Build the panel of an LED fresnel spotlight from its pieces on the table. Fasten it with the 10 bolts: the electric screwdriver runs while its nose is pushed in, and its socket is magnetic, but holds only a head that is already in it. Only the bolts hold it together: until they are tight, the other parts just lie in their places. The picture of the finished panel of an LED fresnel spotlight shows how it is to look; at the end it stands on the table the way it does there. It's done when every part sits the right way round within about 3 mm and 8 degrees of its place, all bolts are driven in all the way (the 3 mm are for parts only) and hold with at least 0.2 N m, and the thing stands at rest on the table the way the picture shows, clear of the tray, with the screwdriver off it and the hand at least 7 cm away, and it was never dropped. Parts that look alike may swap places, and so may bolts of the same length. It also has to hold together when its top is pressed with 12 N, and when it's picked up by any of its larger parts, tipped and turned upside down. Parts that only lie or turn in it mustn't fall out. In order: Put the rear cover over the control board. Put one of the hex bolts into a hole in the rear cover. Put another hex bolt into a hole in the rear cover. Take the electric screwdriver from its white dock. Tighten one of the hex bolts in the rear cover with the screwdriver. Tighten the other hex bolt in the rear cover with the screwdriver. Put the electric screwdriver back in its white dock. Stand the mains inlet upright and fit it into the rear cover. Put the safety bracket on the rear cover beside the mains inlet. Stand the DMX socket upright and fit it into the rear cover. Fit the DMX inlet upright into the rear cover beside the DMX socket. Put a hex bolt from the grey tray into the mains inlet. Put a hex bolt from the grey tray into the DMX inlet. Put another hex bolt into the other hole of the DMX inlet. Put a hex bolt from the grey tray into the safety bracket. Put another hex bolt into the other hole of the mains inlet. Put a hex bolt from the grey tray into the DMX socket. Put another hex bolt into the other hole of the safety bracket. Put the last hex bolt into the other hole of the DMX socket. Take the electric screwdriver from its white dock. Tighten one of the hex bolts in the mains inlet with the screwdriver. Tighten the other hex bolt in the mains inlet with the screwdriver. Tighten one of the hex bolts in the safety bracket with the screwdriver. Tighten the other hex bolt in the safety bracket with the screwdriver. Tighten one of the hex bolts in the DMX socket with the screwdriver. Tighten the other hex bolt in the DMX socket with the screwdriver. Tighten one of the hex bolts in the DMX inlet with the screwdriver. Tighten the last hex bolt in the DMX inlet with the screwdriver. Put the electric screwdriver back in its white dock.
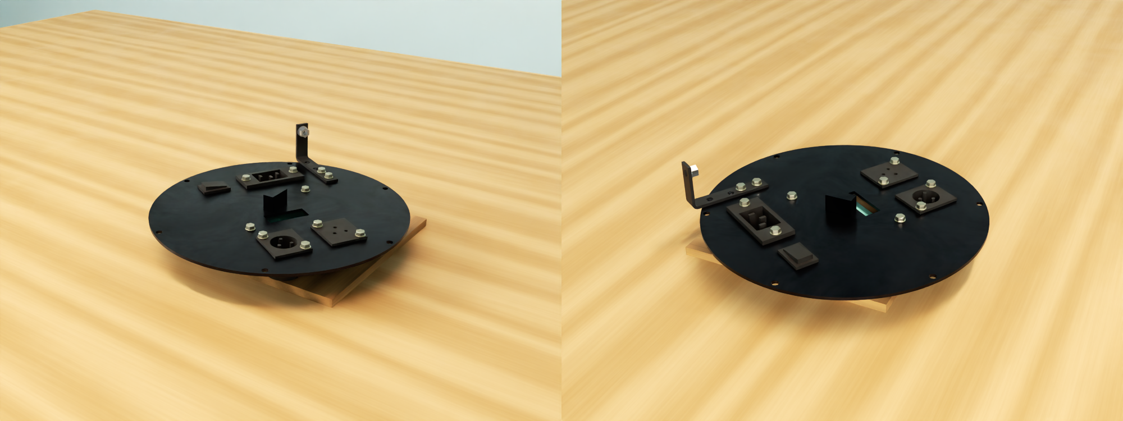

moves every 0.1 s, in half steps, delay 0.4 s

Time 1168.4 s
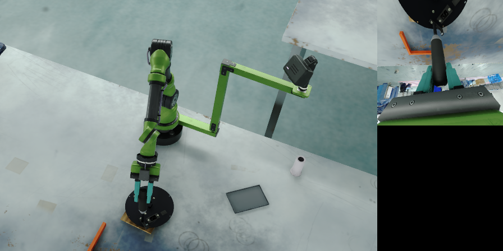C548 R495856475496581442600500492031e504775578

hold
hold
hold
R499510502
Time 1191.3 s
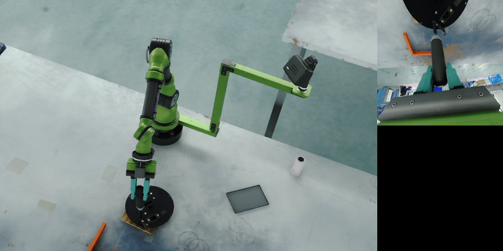C548 R492854476497583444600497491031e503775579

hold
hold
hold
hold
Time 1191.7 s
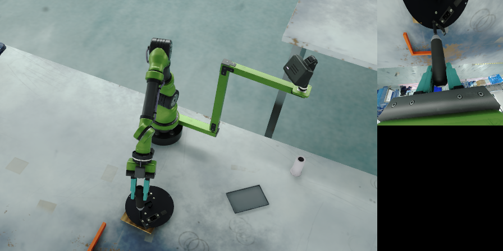C548 R492854476497583444600497491031e503775579

hold
hold
hold
hold
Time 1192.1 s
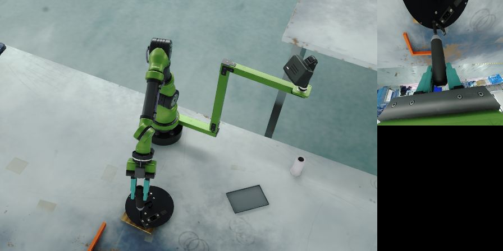C548 R492854476497583444600497491031e503775579

hold
hold
hold
hold
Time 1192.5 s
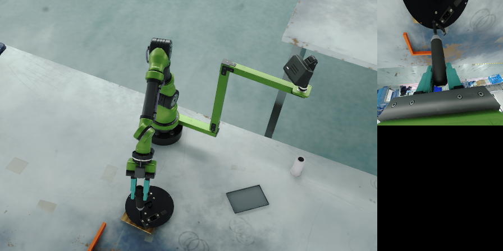C548 R492854476497583444600497491031e503775579

hold
hold
hold
hold
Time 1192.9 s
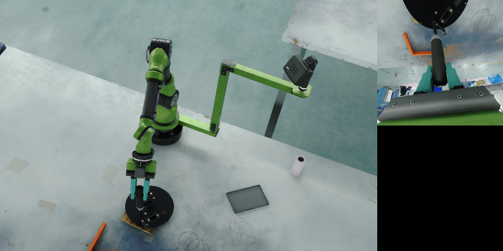C548 R492854476497583444600497491031e503775579

hold
hold
hold
hold
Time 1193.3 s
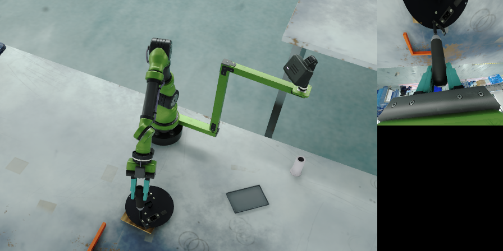C548 R492854476497583444600497491031e503775579

hold
hold
hold
hold
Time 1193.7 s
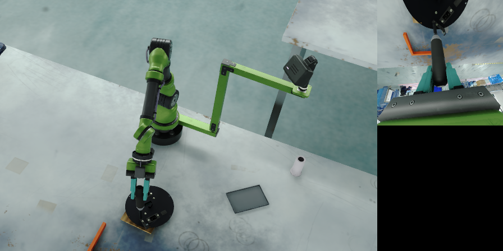C548 R492854476497583444600497491031e503775579

hold
hold
hold
hold
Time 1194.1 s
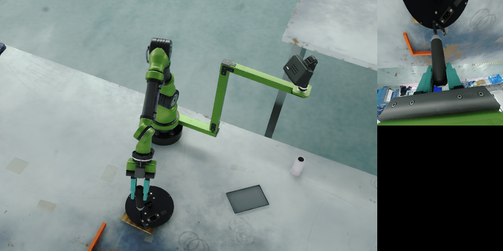C548 R492854476497583444600497491031e503775579

hold
hold
hold
hold
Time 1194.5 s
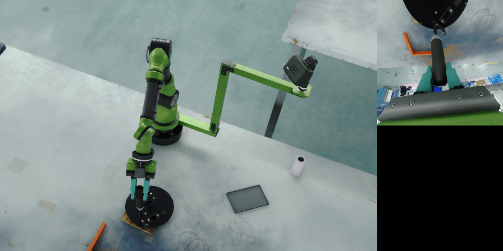C548 R492854476497583444600497491031e503775579

hold
hold
hold
hold
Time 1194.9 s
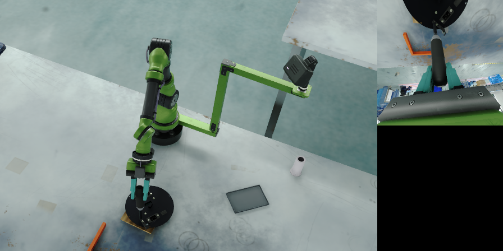C548 R492854476497583444600497491031e503775579

hold
hold
hold
hold
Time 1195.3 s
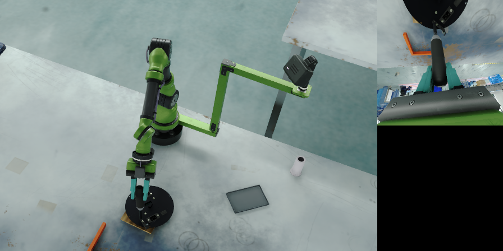C548 R492854476497583444600497491031e503775579

hold
hold
hold
hold
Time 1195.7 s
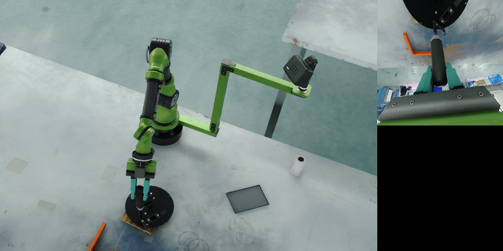C548 R492854476497583444600497491031e503775579

hold
hold
hold
hold
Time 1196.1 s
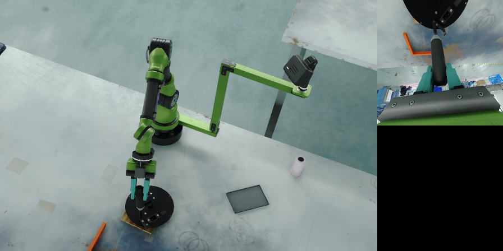C548 R492854476497583444600497491031e503775579

hold
hold
hold
hold
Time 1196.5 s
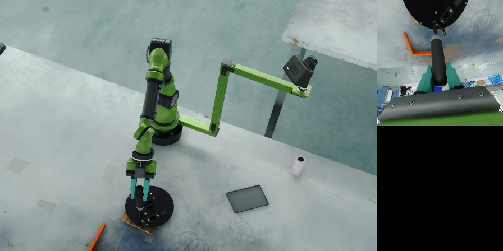C548 R492854476497583444600497491031e503775579

hold
hold
hold
hold
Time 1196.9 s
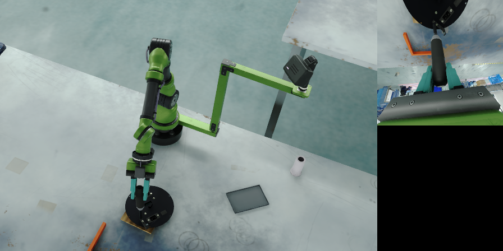C548 R492854476497583444600497491031e503775579

hold
hold
hold
hold
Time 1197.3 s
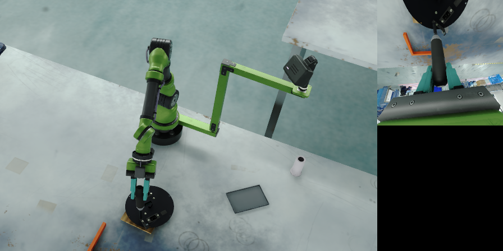C548 R492854476497583444600497491031e503775579

hold
hold
hold
hold
